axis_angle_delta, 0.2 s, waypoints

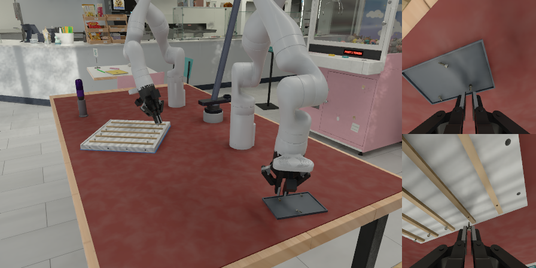R 312 49 70, -18 39 -90, -91 -42 0, 6. L 189 713 44, -17 -24 -96, 82 -57 0, 11. Camera 730 1251 489, -44 -82 -36, -88 47 0

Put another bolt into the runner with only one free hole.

right position: 0.1 -0.1 -0.1; rotation: 0.46 0.89 -0.02 0.2; gripper: 0.0
left position: 0.0 -0.1 -0.1; rotation: -0.78 0.57 0.27 1.8
